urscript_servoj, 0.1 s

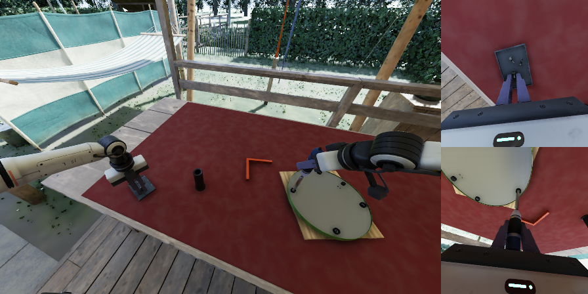R joints 108 66 -121 120 -117 49 -130, 519 -267 184, 54 14 -83, -26 97 0, 31. L joints 66 61 -89 87 -100 70 75, 456 384 15, -2 0 -100, 73 -68 -1, 12. Torso joints 384. Base. Camera 151 7 598, 72 7 -69, 9 -100 0
servoj([1.8848, 1.1567, -2.1132, 2.0901, -2.0430, 0.8480, -2.2736]) # right
rq_move(194) # right
servoj([1.1540, 1.0574, -1.5510, 1.5194, -1.7487, 1.2274, 1.3088]) # left
rq_move(231) # left
set_torso([0.384])
set_base([0.000, 0.000, 0.0000])

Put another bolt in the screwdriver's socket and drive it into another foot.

servoj([1.8799, 1.1541, -2.1138, 2.0884, -2.0474, 0.8463, -2.2696]) # right
rq_move(255) # right
servoj([1.1525, 1.0555, -1.5513, 1.5154, -1.7495, 1.2242, 1.3074]) # left
set_base([0.000, 0.000, -0.0003])
